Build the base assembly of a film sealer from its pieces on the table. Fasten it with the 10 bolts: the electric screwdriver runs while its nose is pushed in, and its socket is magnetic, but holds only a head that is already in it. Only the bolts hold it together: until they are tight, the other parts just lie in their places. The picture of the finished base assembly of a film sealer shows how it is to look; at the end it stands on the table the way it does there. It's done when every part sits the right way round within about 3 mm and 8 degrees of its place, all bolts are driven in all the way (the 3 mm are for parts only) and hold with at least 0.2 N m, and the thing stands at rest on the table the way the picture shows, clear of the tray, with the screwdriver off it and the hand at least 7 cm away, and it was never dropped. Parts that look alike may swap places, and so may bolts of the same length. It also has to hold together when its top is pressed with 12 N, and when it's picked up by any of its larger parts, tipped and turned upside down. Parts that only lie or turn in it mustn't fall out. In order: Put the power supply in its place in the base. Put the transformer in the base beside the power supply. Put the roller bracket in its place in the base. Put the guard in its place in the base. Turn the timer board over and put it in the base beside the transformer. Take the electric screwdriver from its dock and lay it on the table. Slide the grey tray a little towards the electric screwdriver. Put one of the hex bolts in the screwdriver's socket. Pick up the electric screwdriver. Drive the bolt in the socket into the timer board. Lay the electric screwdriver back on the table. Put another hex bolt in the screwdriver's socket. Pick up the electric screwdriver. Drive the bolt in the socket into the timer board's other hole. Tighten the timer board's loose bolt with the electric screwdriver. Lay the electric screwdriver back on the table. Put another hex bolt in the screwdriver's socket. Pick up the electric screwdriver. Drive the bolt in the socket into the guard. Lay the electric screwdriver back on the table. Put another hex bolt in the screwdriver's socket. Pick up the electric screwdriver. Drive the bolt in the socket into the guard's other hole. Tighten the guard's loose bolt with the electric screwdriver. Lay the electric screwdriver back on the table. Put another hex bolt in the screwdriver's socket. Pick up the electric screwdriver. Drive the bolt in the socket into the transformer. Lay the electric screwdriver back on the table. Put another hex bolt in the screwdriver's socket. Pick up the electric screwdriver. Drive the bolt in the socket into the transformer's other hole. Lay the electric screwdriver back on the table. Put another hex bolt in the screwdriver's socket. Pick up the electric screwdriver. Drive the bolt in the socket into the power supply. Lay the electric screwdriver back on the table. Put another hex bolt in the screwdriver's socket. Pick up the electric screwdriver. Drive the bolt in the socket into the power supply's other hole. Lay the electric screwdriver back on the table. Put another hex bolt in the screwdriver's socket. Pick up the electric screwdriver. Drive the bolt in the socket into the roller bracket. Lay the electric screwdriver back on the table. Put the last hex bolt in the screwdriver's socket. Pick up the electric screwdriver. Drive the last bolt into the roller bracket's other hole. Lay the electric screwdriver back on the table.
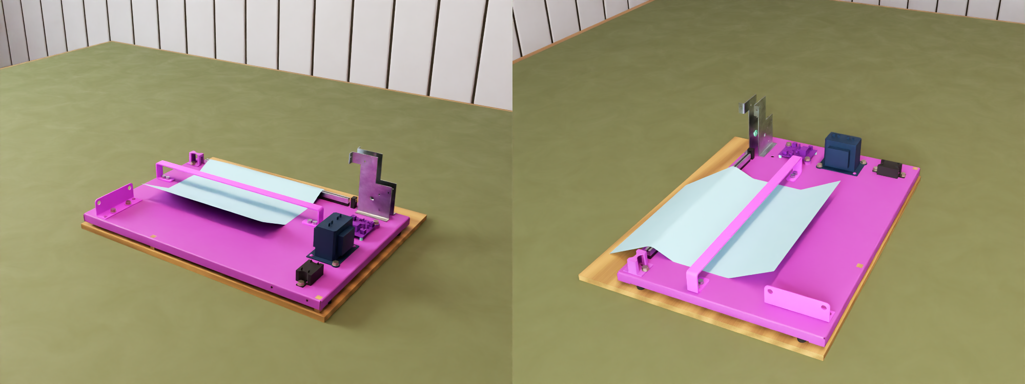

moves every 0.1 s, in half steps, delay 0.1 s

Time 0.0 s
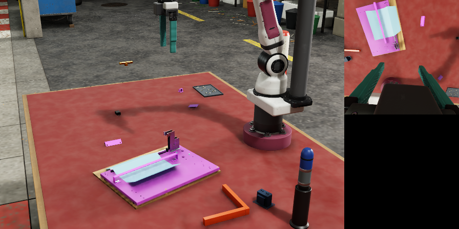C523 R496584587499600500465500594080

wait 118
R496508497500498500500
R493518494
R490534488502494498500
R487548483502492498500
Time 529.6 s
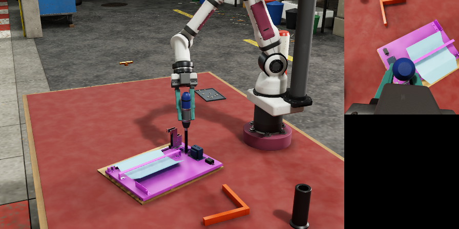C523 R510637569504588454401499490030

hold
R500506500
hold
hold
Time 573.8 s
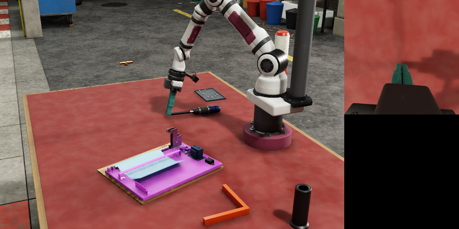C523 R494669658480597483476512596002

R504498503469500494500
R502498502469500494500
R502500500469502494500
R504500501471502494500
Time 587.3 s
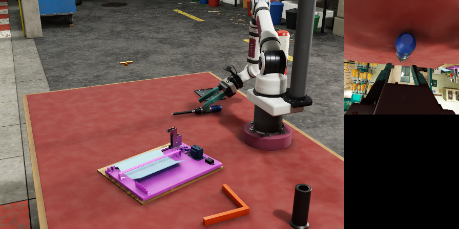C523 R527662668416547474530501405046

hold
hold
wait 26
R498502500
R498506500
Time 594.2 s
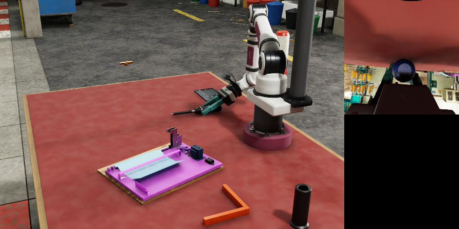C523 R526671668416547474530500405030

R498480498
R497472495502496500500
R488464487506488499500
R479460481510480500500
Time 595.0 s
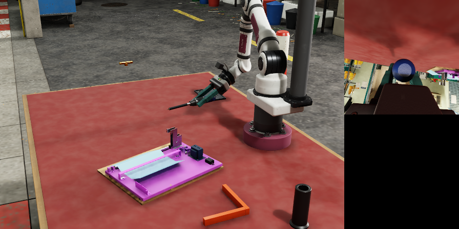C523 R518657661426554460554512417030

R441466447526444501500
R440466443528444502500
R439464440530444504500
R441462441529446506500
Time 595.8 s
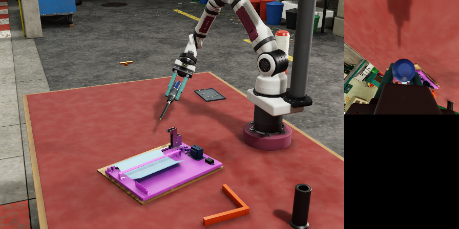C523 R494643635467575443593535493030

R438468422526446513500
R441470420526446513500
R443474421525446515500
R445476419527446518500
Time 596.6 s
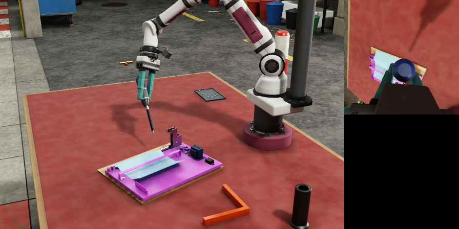C523 R471633601488592462557538573030

R453488411521446525500
R455486409521446527500
R458482408519446528500
R464480405517446528500
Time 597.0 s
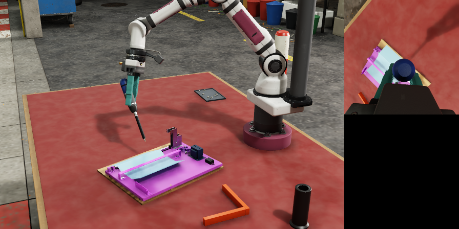C523 R462630582485595473517530594030

R469484402516446530500
R470486398516448532500
R474490397514448531500
R478496399512450531500
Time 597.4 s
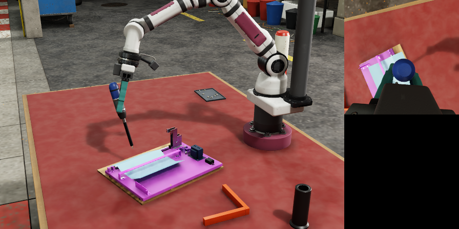C523 R455627561474594478475516595030

R483504413508456528500
R488508430507464524500
R492512449505472517500
R493516466501482513500
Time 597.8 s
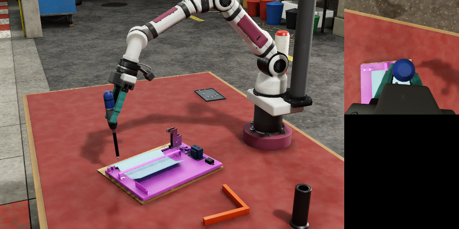C523 R452628544464590475446501584030

R495516483500490508500
R497512493
R498508500
hold
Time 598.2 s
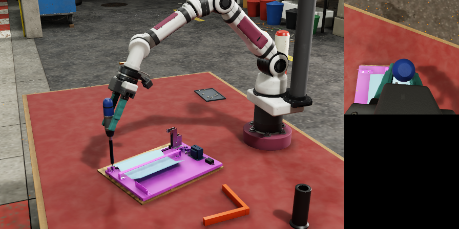C523 R451631540461588473441498581030

hold
hold
hold
hold
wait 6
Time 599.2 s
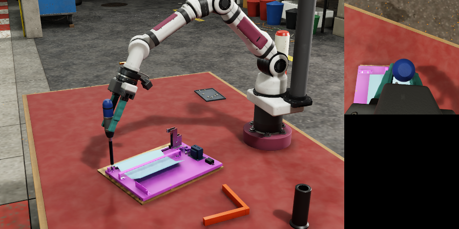C523 R451632540461588473441498581030

hold
hold
hold
hold
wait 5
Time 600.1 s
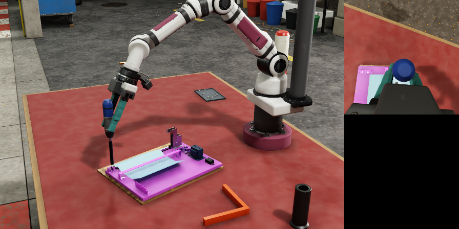C523 R451632540461588473441498581030

hold
hold
hold
hold
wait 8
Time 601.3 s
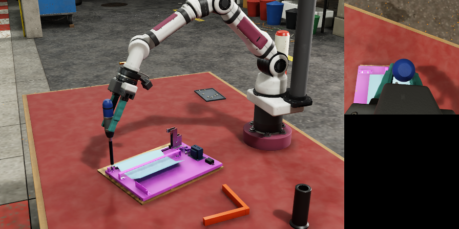C523 R451632540461588473441498581030

hold
hold
hold
hold
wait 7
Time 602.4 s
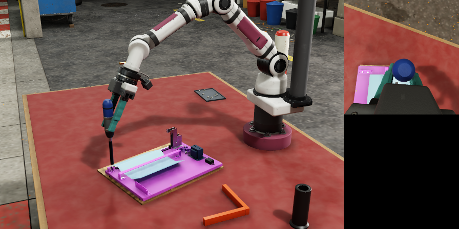C523 R451632540461588473441498581030

R500502498
R499506496
R499510496
R501512496
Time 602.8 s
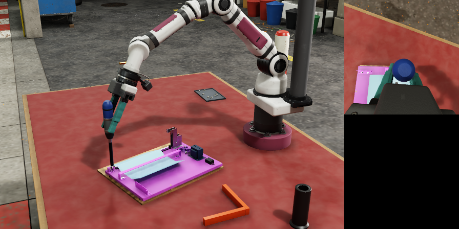C523 R451633540461588473441498581030

R501512496
R500508498
R500504500
R500502502
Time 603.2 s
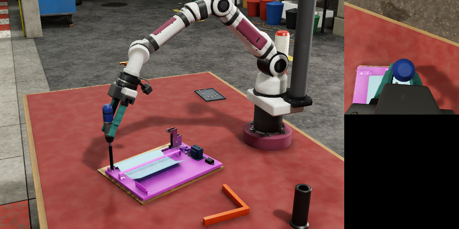C523 R451635539461588473441498581030

R498500502
R498500502
hold
hold
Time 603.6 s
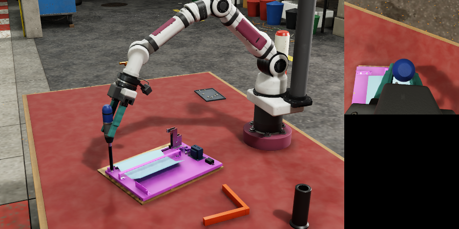C523 R451635540461588473441498581030

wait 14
R501498504
R503498505
hold
hold
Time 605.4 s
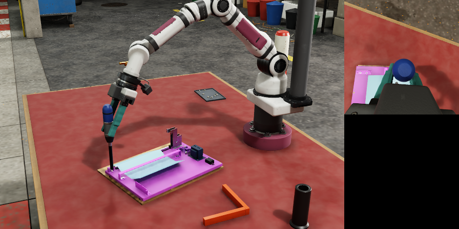C523 R451635540461588473441498581030

R500498500
hold
hold
hold
hold
hold
hold
hold
R500500500
R500502500
R500504500
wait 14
R502504500
hold
R500504500
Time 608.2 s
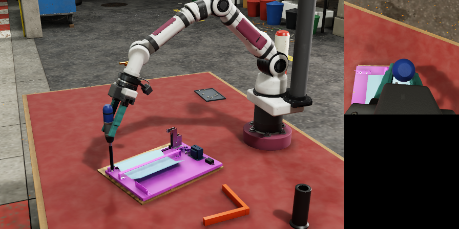C523 R451636540461588473441498581030

R498504500
hold
R498504498
hold
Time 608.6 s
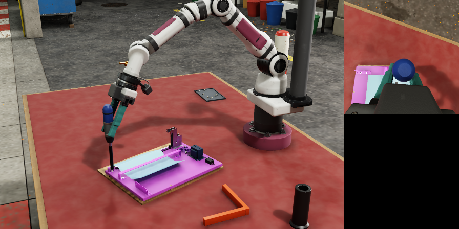C523 R451636540461588473441498581030

R500504498
R502500500
R502498500
hold
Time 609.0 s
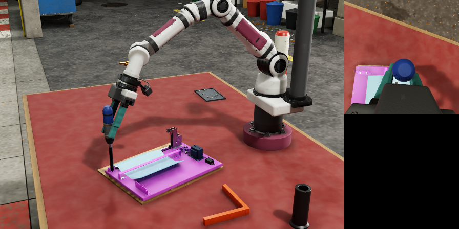C523 R451636540461588473441498581030

R500498502
hold
R500498500
hold
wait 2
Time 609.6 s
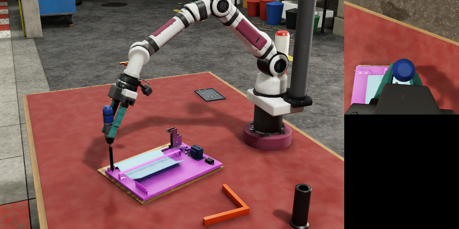C523 R451636540461588473441498581030

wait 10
R502500498
hold
R502500498
R500500500
R500502500
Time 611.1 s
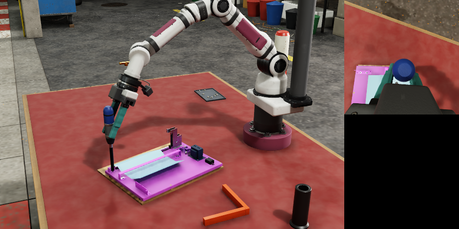C523 R451637540461588473441498581030

hold
R502502500
hold
hold
R500502500500500498500
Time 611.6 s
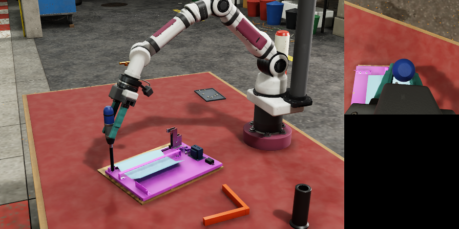C523 R452637540461588473441498581030

hold
hold
hold
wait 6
R502500502
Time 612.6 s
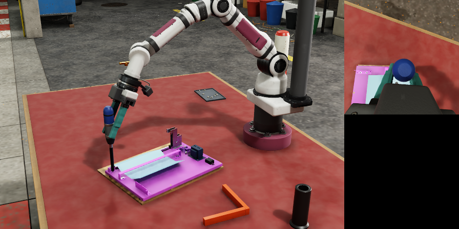C523 R452637540461588473441498581030

hold
R498502502
R498502502
R497502504
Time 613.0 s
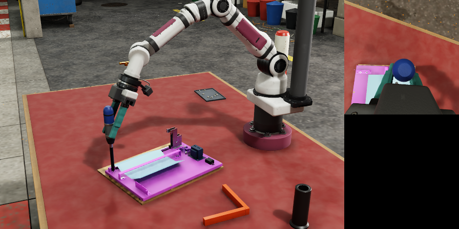C523 R451637540462588473441499581030

hold
R497502504
R498502502
R498502500
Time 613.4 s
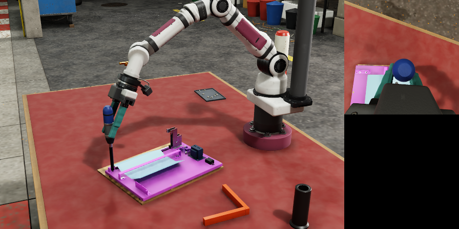C523 R451637541462588473441499581030

R498502498
hold
R501502496
hold
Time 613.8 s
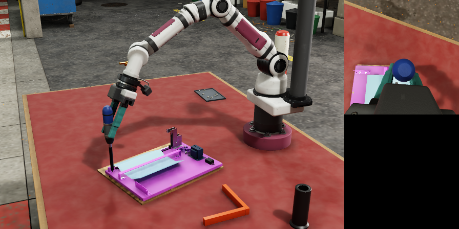C523 R451637540461588474441498581030

R503502496
hold
R502502498
R504500499
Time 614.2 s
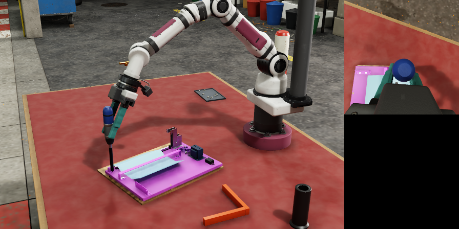C523 R451637540461588474441498581030

hold
R502500500
R500500502
R498500502
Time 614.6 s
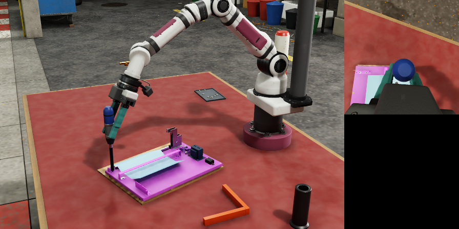C523 R451637540461588473441498581030

hold
hold
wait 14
R500502500
hold
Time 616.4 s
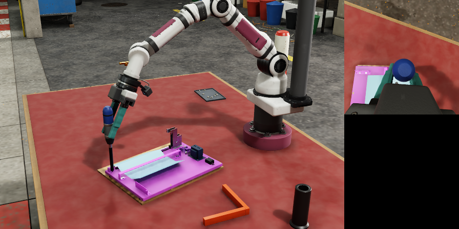C523 R451637540461588473441498581030

R500504502
R500506502
R500508502
R500508500
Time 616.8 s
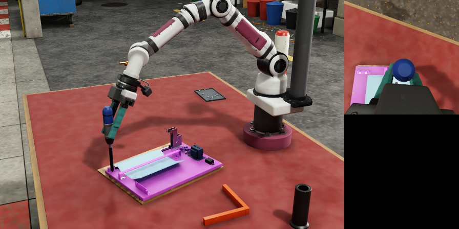C523 R451637540461588473441499581030

hold
hold
hold
hold
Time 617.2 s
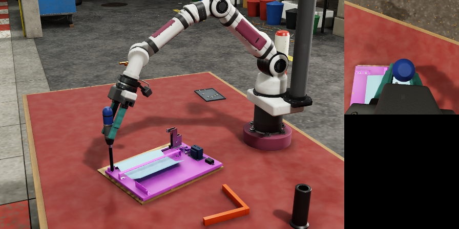C523 R451637540461588473441499581030

hold
hold
hold
hold
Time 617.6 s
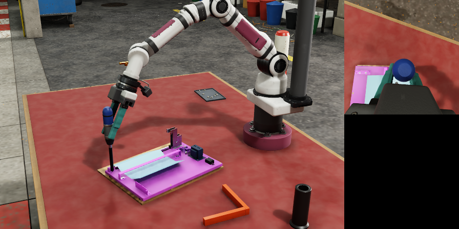C523 R451637540461588473441499581030

hold
hold
hold
hold
